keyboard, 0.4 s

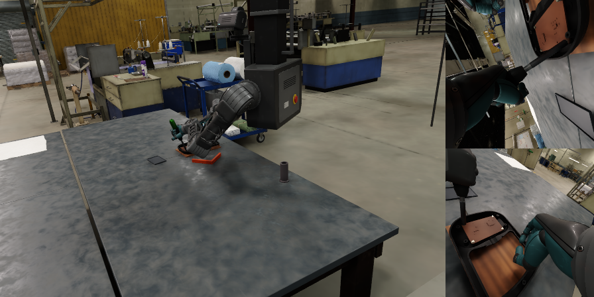R -185 695 2065, -8 98 -16, -88 0 48, 2, tips 18 35 106, 19 59 108, 6 44 74, -10 41 65. L -379 647 1920, -93 37 -3, 2 -4 -100, 0, tips 35 -64 103, 20 -38 67, 5 -37 66, -10 -35 60. Base. Camera 772, -3 36 93, 100 8 0

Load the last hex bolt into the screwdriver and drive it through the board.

R> x1 L> d3 r15 j2 middle 1 0 0
